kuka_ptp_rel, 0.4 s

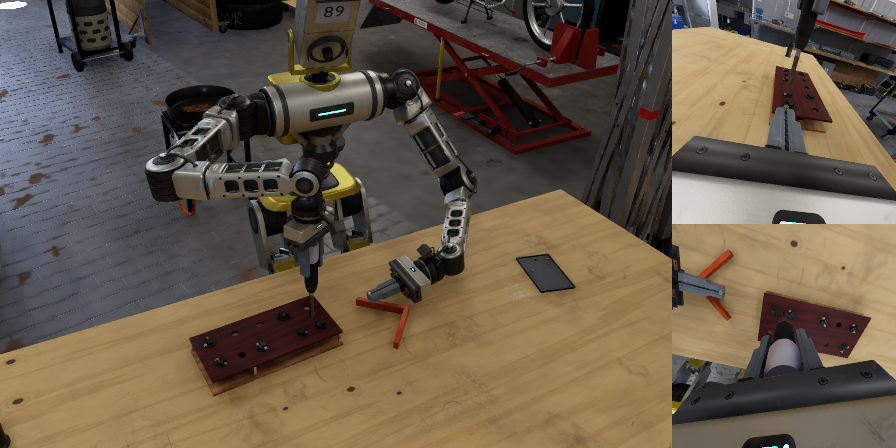R joints 88 48 -82 106 -91 95 27, 441 -198 990, 2 1 -100, 50 -86 0, 34. L joints 35 23 -54 77 -59 50 -88, 450 -51 864, 0 -98 -19, -100 0 1, 2. Torso joints 418. Base. Camera 1428 -606 1794, -76 36 -55, 42 91 0

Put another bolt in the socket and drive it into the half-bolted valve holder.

R: PTP_REL {A1 2.60, A2 -11.13, A3 1.17, A4 -3.49, A5 1.71, A6 2.46, A7 7.89}
R: GRIP(0.0)
L: GRIP(0.4)
